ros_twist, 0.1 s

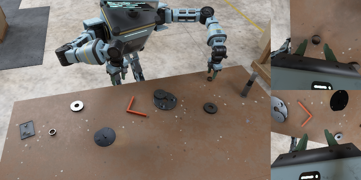R 503 -283 285, 0 0 -100, 26 -97 0, 57. L 542 424 53, 1 0 -100, 97 -24 1, 56. Base. Camera 1276 -578 1078, -61 31 -73, 47 88 -1

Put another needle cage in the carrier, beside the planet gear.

right_twist: {linear: {x: 0.000, y: 0.000, z: 0.000}, angular: {x: 0.00, y: 0.00, z: 0.00}}
right_gripper: {position: 0.057}
left_twist: {linear: {x: -0.006, y: -0.005, z: -0.091}, angular: {x: 0.00, y: 0.00, z: 0.00}}
left_gripper: {position: 0.056}
cmd_vel: {linear: {x: 0.000, y: 0.000}, angular: {z: 0.00}}
